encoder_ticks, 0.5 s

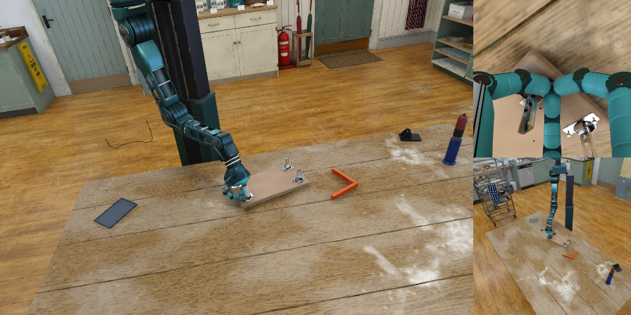R joints -82 13 75 -10 -48 -164, 157 435 28, 0 1 -100, -34 -94 -1, 6, tips 0 -11 137, 10 6 137, -10 6 136. Torso joints 755. Base. Camera 907 1019 870, -66 -50 -56, -54 83 -11
1118,2196,2896,1933,1498,182,6,0,-11,137,10,6,137,-10,6,136,755,0,0,2048

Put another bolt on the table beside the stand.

1115,2156,2946,1918,1543,198,15,0,-16,137,13,8,137,-13,8,136,755,0,0,2048
